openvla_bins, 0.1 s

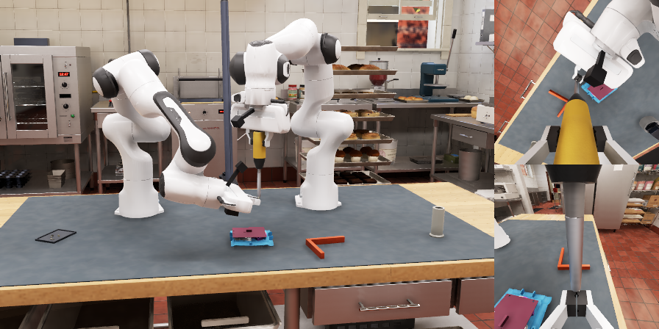R 24 108 1611, 95 18 27, 23 20 -95, 2. L 36 -67 1578, -1 98 20, -74 -14 66, 37. Camera 612, 0 -98 -20

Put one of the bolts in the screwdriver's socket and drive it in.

128 128 128 127 128 130 0 128 128 128 128 133 129 85
